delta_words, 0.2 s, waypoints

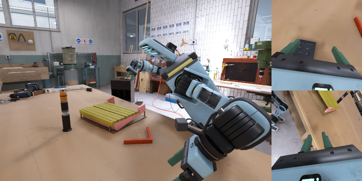R -59 205 1477, -20 61 -77, -73 -62 -30, 34. L 87 306 348, -60 77 22, 37 3 93, 110. Base. Camera 1153, 0 22 98, 100 0 0

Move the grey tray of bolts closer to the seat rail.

R right 0 L right 11 down 15 near 33 tipaway 2 ccw 1 tipleft 2 B500500500
